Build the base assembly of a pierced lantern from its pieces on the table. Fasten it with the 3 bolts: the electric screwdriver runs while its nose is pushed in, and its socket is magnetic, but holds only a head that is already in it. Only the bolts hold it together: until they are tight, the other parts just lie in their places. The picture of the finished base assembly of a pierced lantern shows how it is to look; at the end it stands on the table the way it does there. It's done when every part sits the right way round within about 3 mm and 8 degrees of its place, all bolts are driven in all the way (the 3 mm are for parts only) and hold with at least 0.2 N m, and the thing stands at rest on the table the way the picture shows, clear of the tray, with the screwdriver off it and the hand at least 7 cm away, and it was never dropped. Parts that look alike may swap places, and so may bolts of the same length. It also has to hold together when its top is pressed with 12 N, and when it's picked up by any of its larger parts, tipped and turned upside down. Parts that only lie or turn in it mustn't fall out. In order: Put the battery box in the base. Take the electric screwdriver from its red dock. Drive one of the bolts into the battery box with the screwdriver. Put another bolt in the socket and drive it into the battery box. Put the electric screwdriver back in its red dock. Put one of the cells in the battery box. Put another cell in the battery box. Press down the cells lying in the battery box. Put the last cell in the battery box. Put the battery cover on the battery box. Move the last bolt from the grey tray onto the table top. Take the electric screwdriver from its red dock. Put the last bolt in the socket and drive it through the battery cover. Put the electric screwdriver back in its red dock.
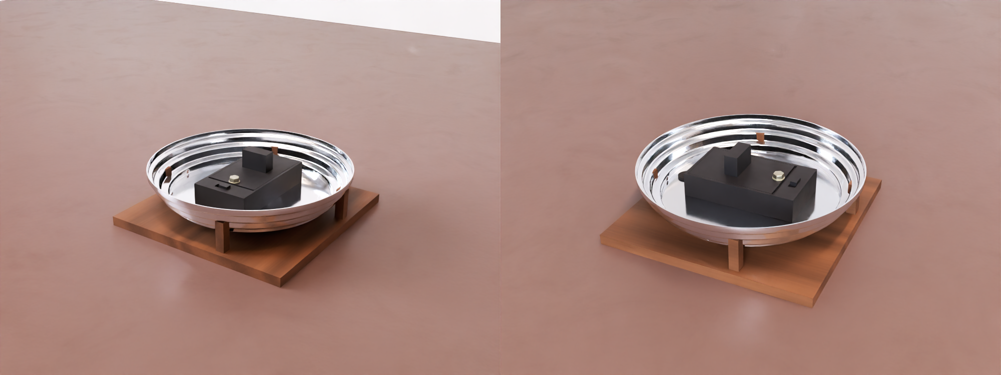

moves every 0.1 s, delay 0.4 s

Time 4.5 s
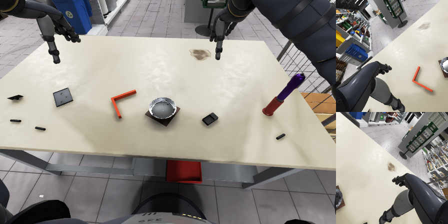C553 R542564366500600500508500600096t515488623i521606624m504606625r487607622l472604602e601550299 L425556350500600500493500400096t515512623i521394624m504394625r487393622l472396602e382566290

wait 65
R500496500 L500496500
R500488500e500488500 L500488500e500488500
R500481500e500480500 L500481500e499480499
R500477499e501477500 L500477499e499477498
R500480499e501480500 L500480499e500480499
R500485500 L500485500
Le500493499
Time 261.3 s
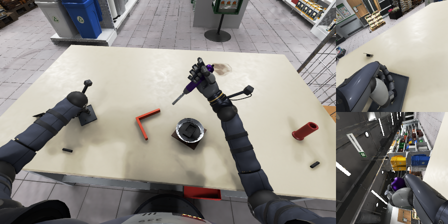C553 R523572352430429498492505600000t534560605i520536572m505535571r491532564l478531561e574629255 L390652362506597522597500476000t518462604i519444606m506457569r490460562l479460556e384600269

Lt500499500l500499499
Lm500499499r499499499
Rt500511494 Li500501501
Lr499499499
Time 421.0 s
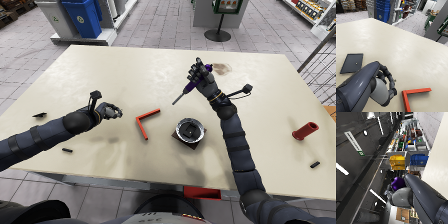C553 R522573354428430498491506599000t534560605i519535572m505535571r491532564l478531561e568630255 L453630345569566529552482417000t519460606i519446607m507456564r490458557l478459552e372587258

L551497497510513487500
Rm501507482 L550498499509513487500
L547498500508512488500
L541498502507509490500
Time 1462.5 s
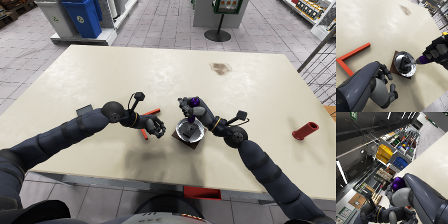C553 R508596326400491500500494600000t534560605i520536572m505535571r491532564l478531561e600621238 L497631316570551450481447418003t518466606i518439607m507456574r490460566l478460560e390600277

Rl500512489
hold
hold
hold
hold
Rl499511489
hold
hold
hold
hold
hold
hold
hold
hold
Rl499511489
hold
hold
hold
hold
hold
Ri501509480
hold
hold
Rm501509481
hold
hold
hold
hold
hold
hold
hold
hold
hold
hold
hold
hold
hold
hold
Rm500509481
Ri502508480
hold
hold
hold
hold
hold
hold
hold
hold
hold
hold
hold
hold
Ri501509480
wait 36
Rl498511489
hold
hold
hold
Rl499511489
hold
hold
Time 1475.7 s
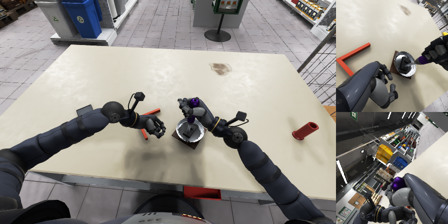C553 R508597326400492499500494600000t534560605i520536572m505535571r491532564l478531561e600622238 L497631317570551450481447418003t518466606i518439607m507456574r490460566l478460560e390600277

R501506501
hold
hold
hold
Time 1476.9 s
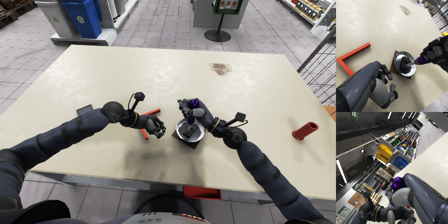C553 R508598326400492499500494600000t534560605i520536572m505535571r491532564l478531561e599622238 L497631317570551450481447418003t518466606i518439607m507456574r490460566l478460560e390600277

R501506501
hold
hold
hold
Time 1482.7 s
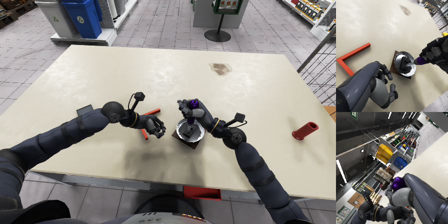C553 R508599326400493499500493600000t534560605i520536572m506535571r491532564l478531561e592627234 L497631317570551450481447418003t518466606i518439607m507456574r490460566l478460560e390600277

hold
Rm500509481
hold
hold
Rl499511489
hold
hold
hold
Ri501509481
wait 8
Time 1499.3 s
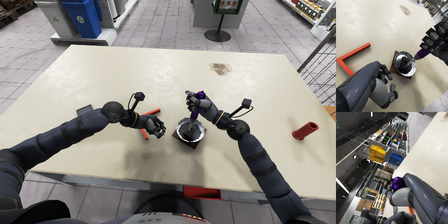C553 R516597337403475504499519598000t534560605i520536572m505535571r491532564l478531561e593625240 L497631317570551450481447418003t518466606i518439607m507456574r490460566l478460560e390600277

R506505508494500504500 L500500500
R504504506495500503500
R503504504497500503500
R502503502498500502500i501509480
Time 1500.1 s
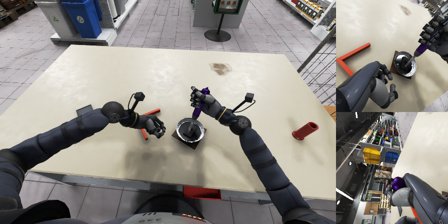C553 R521599344407465508496533594000t534560605i520536572m505535571r491532564l478531561e593625243 L497631317570551450481447418003t518466606i518439607m507456574r490460566l478460560e390600277

R502493501
R504489501
R508485501500501499500
R516481500501502498500r499510491
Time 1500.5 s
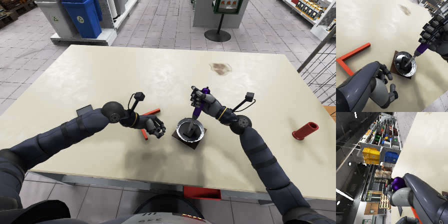C553 R521598345407464508496534594000t534560605i519536572m505535571r491532564l478531561e593624243 L497631316570551450481447418003t518466606i518439607m507456574r490460566l478460560e390600277

R525477499502503497500
R533475498502505496500
R540475496503506496500
R545477494504507495500e528481484
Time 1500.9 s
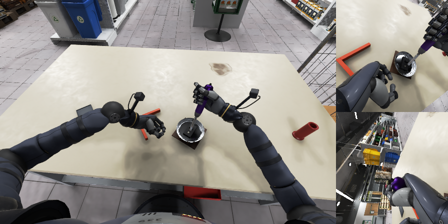C553 R525592345407465510497533594000t534560605i519536572m505535571r491532564l478531561e598622244 L497631316570551450481447418003t518466606i518439607m507456574r490460566l478460560e390600277

R549481493504507494500
R551485493504507495500
R552486493504507495500r499509490
R552487494504507495500
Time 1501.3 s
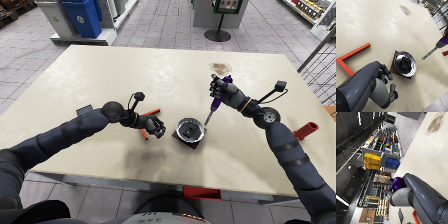C553 R542582344406470517508529596000t534560605i519536572m505535571r491532564l478531561e610614240 L497631316570551450481447418003t518466606i518439607m507456574r490460566l478460560e390600277

R553488495504507495500
R552489496504508494500
R550490496504508494500
R549492494504507495500i502509481r500509490
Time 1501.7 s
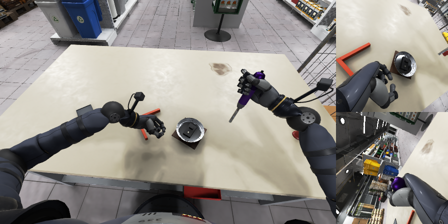C553 R562576341406476524519523595000t534560605i519536572m505535571r491532564l478531561e615610232 L497631316570551450481447418003t518466606i518439607m507456574r490460566l478460560e390600277

R550495493504507495500e499500491
R550497494504507495500
R550496495504508495500
R550496496504508494500e502498500
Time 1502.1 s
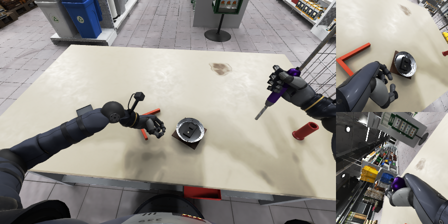C553 R584572340408482534531515594000t534560605i519536572m505535571r491532564l478531561e618607226 L497631316570551450481447418003t518466606i518439607m507456574r490460566l478460560e390600277

R550498496504507494500
R550502495504507495500
R549508494504507495500e500500504
R544511494503507495500t499511493
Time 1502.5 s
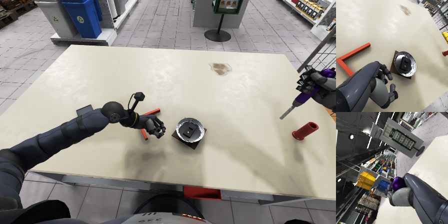C553 R606571337411486543543507590000t534560605i520536572m505535571r491532564l478531561e617608223 L497631316570551450481447418003t518466606i518439607m507456574r490460566l478460560e390600277

R535512496502505496500
R525512497502504497500m501509481
R516510498
R509508498500501498500i501509481
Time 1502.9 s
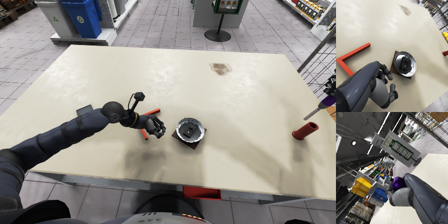C553 R631574335416490553553497584000t534560605i520535572m505535571r491532564l478531561e617608225 L497631316570551450481447418003t518466606i518439607m507456574r490460566l478460560e390600277

R504504499
Rr499509491
hold
hold
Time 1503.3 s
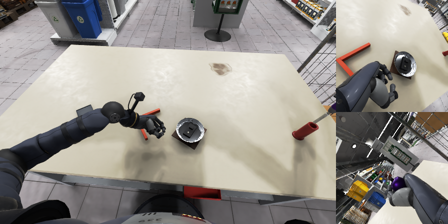C553 R639578334417491556556494582000t534560605i520535572m506535571r491532564l478531561e616608227 L497631316570551450481447418003t518466606i518439607m507456574r490460566l478460560e390600277

Rm500509481
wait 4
Rt500511494
hold
hold
hold
Rt500512493
hold
Ri502509481
hold
hold
Rt499512492
Rl500512490
hold
Rm500509482
hold
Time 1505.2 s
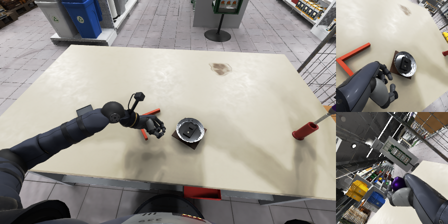C553 R639579334417492556556493582000t535560605i520535572m505535571r491532564l478531561e616608228 L497631316570551450481447418003t518466606i518439607m507456574r490460566l478460560e390600277

Ri501509481l499511489
hold
hold
hold
hold
Rm501509482l499511489
hold
hold
hold
hold
Rt500511494
hold
Rm500509482
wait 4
Rt499512492
hold
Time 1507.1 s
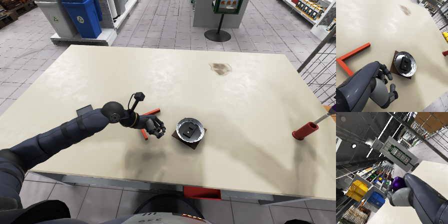C553 R639579334417492556556493582000t535560605i520535572m505535571r491532564l478531560e616608228 L497631316570551450481447418003t518466606i518439607m507456574r490460566l478460560e390600277

hold
Ri502509481r499509490
Rl498511489
hold
hold
Rl499511489
Rt500511494
hold
hold
Rl500511489
hold
hold
Ri501509481
hold
hold
hold
Rt499512492
hold
hold
hold
hold
hold
Rr499510491
Rt500511494
hold
hold
hold
hold
hold
Rt499512493
hold
hold
hold
Ri502509481
hold
Rr500509490
hold
hold
Rt500512492
hold
hold
hold
hold
hold
Rr499509491
hold
hold
hold
Rt499511493m501509483
hold
hold
Rt499511494
hold
hold
Ri501509482
Rl499511490
Rm500509483
hold
hold
hold
hold
hold
hold
Rl500511489
Rm500509482
hold
hold
Rr499509490
hold
hold
hold
hold
Rl499510489
hold
hold
hold
Rt500512493
hold
Rm501509482
hold
Ri502509481
hold
hold
hold
hold
Rt499512492
Rl500511489
Rm500509482
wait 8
Rt500511494
Rr500510491
Ri501509482
hold
hold
hold
hold
hold
hold
hold
Rr499509490
Rl499511489
Rt499512492
hold
hold
hold
hold
hold
Rt499511494
hold
hold
hold
hold
hold
Ri502509482
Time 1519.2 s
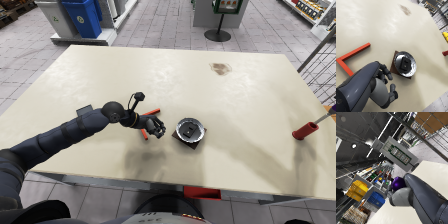C553 R639579334417492556556493582000t534560605i520536572m505535571r491532564l478531561e616608228 L497631316570551450481447418003t518466606i518439607m507456574r490460566l478460560e390600277

Rr499509491
R500500499
R500501499
R500502499t500512493
R499504499
R500508499
R500513500
R499517500
R499522501
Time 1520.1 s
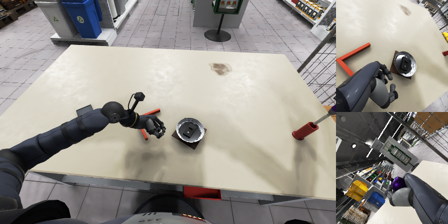C553 R639580334417492556556493582000t535560605i520536572m505535571r491532564l478531561e616609228 L497631316570551450481447418003t518466606i518439607m507456574r490460566l478460560e390600277

R499524501
R500524500
R500521499t499512492
R500516499
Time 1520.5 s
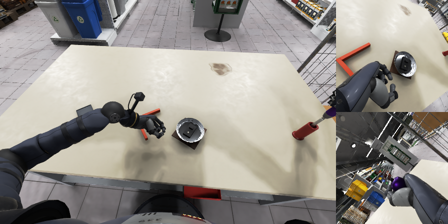C553 R640587334417492556556494582000t535560605i520535572m505535571r491532564l478531561e614611228 L497631316570551450481447418003t518466606i518439607m507456574r490460566l478460560e390600277

R499511499
R499505499e501500498
hold
hold
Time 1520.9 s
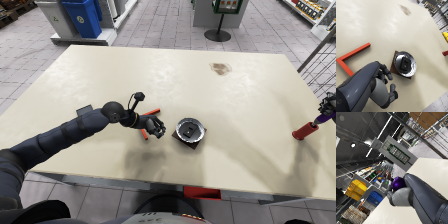C553 R640597334417492556556493582000t535560605i520535572m505535571r491532564l478531561e611614230 L497631316570551450481447418003t518466606i518439607m507456574r490460566l478460560e390600277

hold
hold
hold
hold
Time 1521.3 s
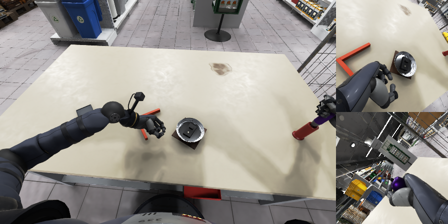C553 R640599333417492556556493582000t534560604i520535572m505535571r491532564l478531561e610614230 L497631316570551450481447418003t518466606i518439607m507456574r490460566l478460560e390600277

Rt500511494
R500501500
R500502499
R500504499
R500504499
R500504499t499512493
R500505500
R499505500i501509481
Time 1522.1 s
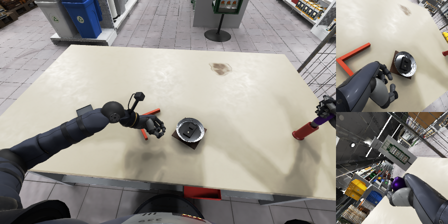C553 R640600333417492556556493582000t535560605i520535572m505535571r491532564l478531561e610614230 L497631316570551450481447418003t518466606i518439607m507456574r490460566l478460560e390600277

R498504500
R498503499
hold
R498501500m501509482
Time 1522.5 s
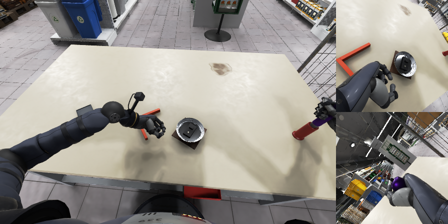C553 R640603333418492556556493582000t535560605i520535572m505535571r491532564l478531561e610615231 L497631316570551450481447418003t518466606i518439607m507456574r490460566l478460560e390600277

Rt499512492
hold
hold
hold
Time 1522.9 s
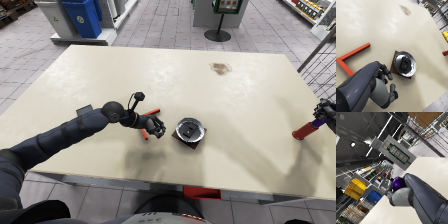C553 R640603333417493556556492583000t534560605i520535572m506535571r491532564l478531561e610615231 L497631317570551450481447418003t518466606i518439607m507456574r490460566l478460560e390600277

R498501500500500502500t500505497i501503495m500501497r500503497l500503497
Rt500501501i501501502m500501499
R498501500t499484514i501503527m500502511r500502504l500503499
Rt492460521i502528549m499525541r498510533l501501514
Rt489447517i502562548m499552551r496539554l498522540
Rt485452506i501560527m499562539r498571549l493557543
Rt487465497i500543502m499542514r499565524l494569524
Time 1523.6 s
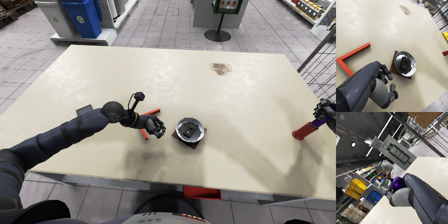C553 R640603333417492555556492583000t534557607i520536575m506535574r491532566l477531562e609615231 L497631317570552450481447418003t518466606i518439607m507456574r490460566l478460560e389600277

Rt491481496m500524501l497547503
Ri499508498m500512499r500513498l501522493
Rt498496499l501508496
Rm500504499l500506497
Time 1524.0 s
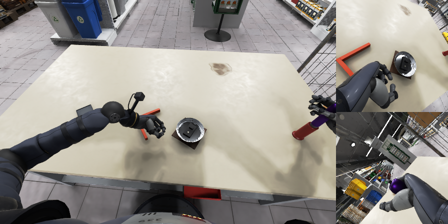C553 R640603333417492555556493583075t522502627i522594627m504589626r488582624l473567609e609615231 L497631317570552450481447418003t518466606i518439607m507456574r490460566l478460560e390600277

hold
Rl500501500
hold
hold
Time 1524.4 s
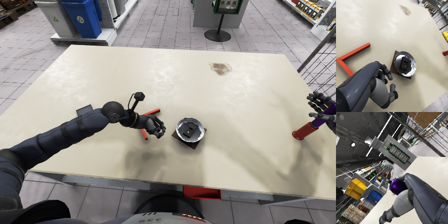C553 R640603333417492555556493583096t515488623i521604625m504605626r488606622l472601604e609615231 L497631317570552450481447418003t518466606i518439607m507456574r490460566l478460560e390600277

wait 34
R499501500 L498499500
R503501498 L496495500
R509501494 L491489500
R517501487 L483484500
R525501482 L474479500
R531501478 L464475499
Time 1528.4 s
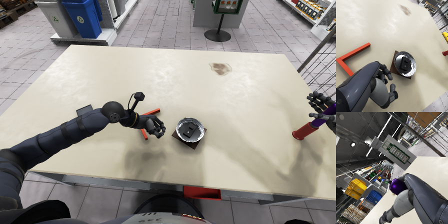C553 R640604333417492555556493583096t515488623i521604625m504606625r488607622l471604602e609615231 L497631317570551450481447418003t518466606i518439607m507456574r490460566l478460560e389600277

R532500478 L459474500
R529500480 L462478500
R523501484 L469483500
R516502489 L479489500
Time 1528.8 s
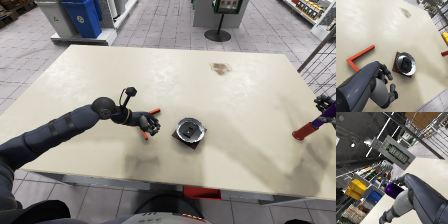C553 R647604328417491556556494583096t515488623i521604625m504606625r488607622l472604602e612613231 L490624316570552450481447418003t518466606i518439607m507456574r490460566l478460560e384595275

R510503494 L488494500
L494498500
R501500500 L498500500
hold
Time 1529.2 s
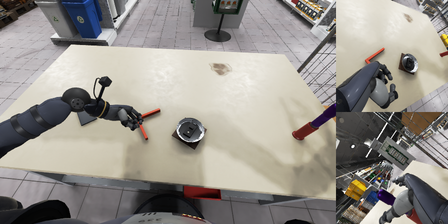C553 R661605319417491556556493582096t515488623i521604625m504606625r488607622l472604602e619606233 L472614317570552451481447417003t518466606i518439607m507456574r490460566l478460560e372581266

hold
hold
hold
hold
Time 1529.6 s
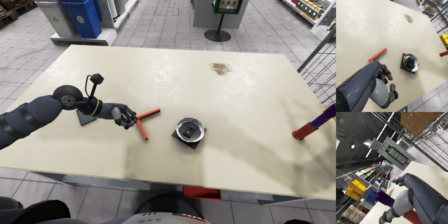C553 R662605318417491556556493583096t515488623i521604625m504606625r488607622l472604602e620605233 L470613317570552450481447418003t518466606i518439607m507456574r490460566l478460560e372580266

hold
hold
hold
hold
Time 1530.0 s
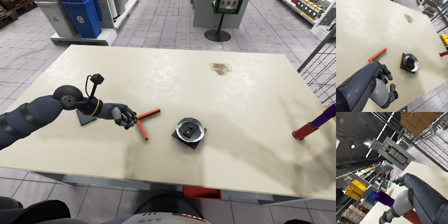C553 R662605318417491556556493583096t515488623i521604625m504606625r488607622l472604602e620605233 L470613317570551450481447418003t518466606i518439607m507456574r490460566l478460560e372580266

hold
hold
hold
hold
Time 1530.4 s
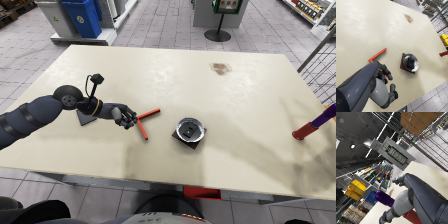C553 R662605318417491556556493583096t515488623i521604625m504606625r488607622l472604602e620605233 L470613317570551450481447418003t518466606i518439607m507456574r490460566l478460560e372580266

done
